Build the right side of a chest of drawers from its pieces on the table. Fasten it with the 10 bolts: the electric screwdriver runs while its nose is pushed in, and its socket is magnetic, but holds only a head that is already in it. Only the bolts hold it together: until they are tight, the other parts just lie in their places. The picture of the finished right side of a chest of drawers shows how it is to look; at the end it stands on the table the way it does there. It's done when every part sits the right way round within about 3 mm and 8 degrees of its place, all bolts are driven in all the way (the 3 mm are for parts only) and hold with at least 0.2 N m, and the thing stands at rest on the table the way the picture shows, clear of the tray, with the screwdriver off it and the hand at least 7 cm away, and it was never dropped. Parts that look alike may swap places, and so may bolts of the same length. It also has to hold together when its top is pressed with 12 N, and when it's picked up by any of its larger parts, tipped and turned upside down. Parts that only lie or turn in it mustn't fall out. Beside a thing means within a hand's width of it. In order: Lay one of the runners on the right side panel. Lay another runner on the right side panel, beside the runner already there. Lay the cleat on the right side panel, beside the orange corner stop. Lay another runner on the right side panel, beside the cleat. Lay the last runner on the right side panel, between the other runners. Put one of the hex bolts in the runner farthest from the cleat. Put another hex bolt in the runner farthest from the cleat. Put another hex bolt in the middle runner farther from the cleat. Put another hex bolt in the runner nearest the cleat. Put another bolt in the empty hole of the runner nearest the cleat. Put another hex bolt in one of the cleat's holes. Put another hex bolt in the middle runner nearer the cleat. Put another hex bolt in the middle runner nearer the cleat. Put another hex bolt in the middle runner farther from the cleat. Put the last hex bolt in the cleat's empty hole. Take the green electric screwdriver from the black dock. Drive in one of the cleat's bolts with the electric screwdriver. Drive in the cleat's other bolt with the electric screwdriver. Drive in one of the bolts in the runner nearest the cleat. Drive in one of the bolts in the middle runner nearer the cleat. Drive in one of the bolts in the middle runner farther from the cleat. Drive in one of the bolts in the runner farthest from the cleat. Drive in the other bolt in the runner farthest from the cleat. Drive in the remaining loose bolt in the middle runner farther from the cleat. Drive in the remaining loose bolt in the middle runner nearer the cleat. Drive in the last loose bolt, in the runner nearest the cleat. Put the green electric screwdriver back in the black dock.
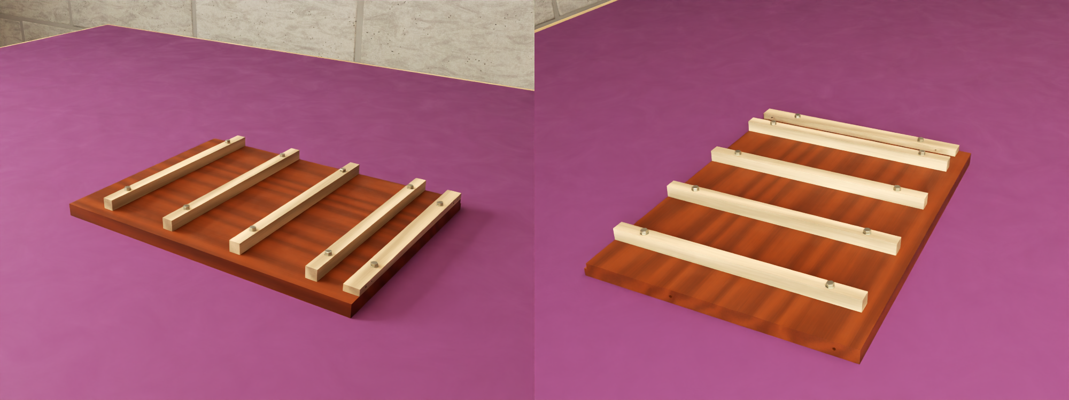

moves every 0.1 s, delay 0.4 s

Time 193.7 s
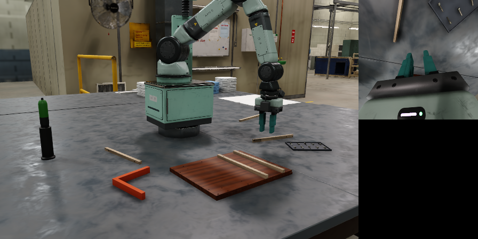C513 R589576532500600500576500435028e563443554

R518510528500517500500
R517513526500516500500e512513521
R513515520500513500500
R509514513500508500500
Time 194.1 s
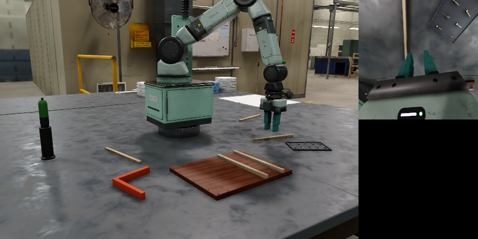C513 R597579545500600500555500417028e569447566

R505511506500504499500
R501506502
hold
hold
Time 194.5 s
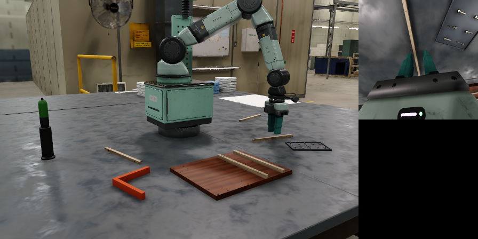C513 R603585554500600500538500408028e574452574

hold
hold
hold
hold
hold
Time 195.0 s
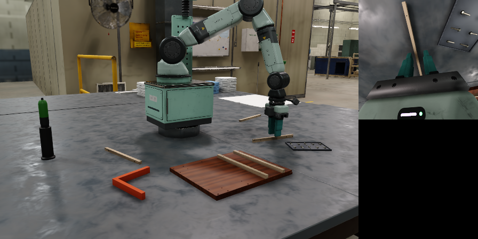C513 R603586555501600500537500407028e574454574

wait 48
R500504500
R500508499
R500510499
R500508499
R501505498
R502502497
R502500496
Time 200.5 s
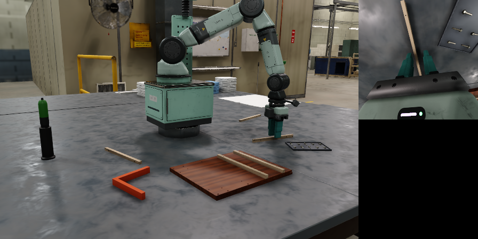C513 R603589554501600500537500407028e575456573

R502498496
R502497495
R502497495
R500497500
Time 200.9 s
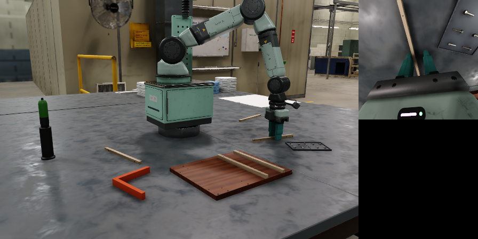C513 R604590553501600500537500407028e576457572

R498498506
R497500506
hold
hold
